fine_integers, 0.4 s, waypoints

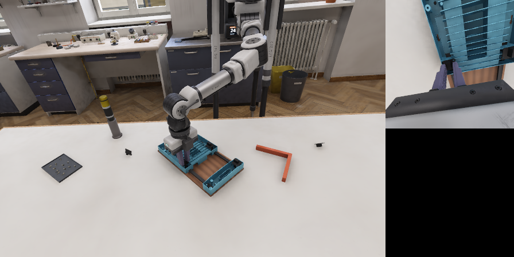R 834 -298 49, 0 0 -100, -70 72 0, 16. Base. Camera 1367 -194 573, -81 -9 -58, -5 100 -8
83384,-29751,4937,11832,-29068,-1,1575,0,0,0

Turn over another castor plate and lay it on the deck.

83058,-28230,8036,11864,-29141,-51,4575,0,0,0
